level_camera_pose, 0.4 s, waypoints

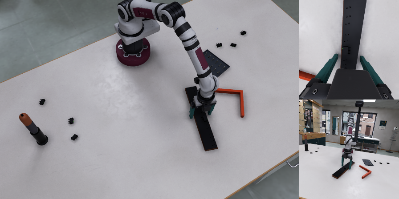R 209 1166 613, 0 100 0, -98 0 -21, 72. Camera 1184, -1 86 51, 100 1 0
R552791403500600500402500479072

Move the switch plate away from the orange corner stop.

R552793403500600500402500479072
